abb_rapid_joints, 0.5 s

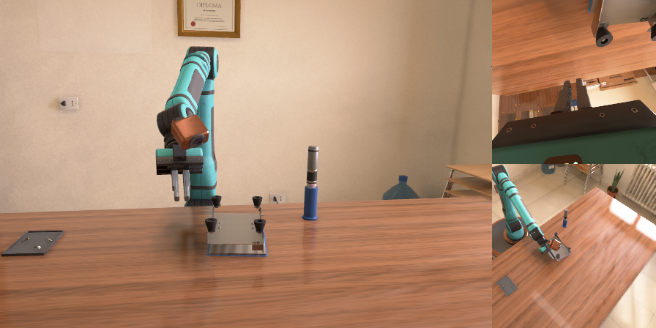R joints 38 -5 118 28 22 -35, 621 -383 155, 68 -31 -67, 42 91 1, 11. Base. Camera 1427 -802 418, -78 58 -21, 59 80 2
MoveAbsJ [37.8,-5.3,118.1,28.2,21.6,-34.8], vmax, fine, tool0;
g_MoveTo 11.1;
Set_base [0.0,0.0,0.0];

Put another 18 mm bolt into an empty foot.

MoveAbsJ [37.7,0.0,106.6,-8.5,45.8,18.5], vmax, fine, tool0;
Set_base [0.0,0.2,0.0];
